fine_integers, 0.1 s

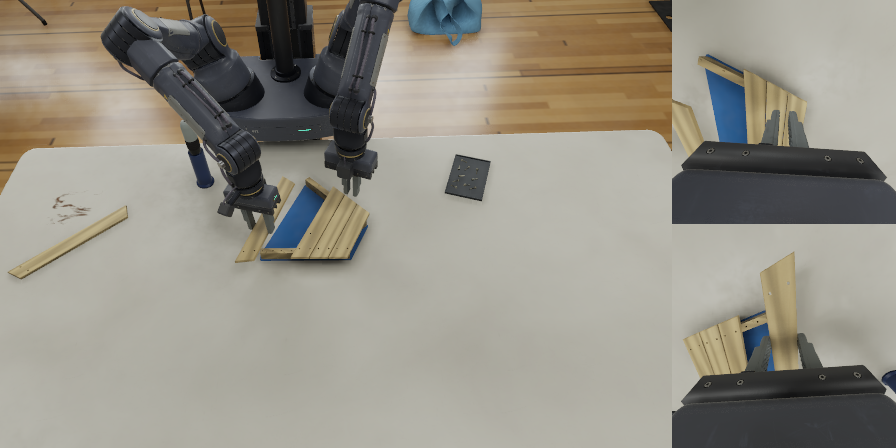R 529 -29 83, 2 6 -100, -32 -94 -6, 38. L 442 182 102, 0 0 -100, 40 92 0, 12. Base. Camera 1290 173 1011, -63 -2 -77, 1 100 -4
52861,-2901,8256,-30398,5056,-230,3814,44151,18176,10204,-6378,-30750,-14,1213,0,0,0

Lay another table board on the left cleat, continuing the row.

51100,1572,8087,-30099,5687,-192,3225,43747,19023,10336,-1352,-31365,-4,1213,1,-15,1
